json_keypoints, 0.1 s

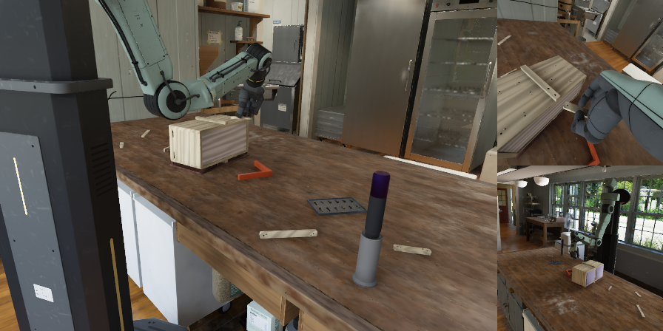R 585 -138 192, -8 30 -95, 100 5 -7, 3, tips 23 39 129, 24 69 131, 8 54 76, -13 52 67. Base. Camera -569 -557 425, 90 30 -32, 32 -95 2
{"arm": {"points": [595.3, -173.5, 305.7, 573.9, -138.5, 192.4, 596.5, -137.3, 190.8], "thumb": [22.6, 39.4, 128.6], "index": [24.4, 68.8, 131.2], "middle": [8.4, 53.6, 76.0], "ring": [-13.3, 52.1, 67.5]}, "base": [0.0, 0.0, 0.000]}

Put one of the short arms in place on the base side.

{"arm": {"points": [639.3, -153.5, 304.3, 614.4, -120.7, 191.1, 634.0, -116.7, 189.7], "thumb": [23.3, 44.4, 126.6], "index": [24.8, 63.9, 128.6], "middle": [8.4, 53.6, 75.9], "ring": [-13.3, 52.2, 67.5]}}
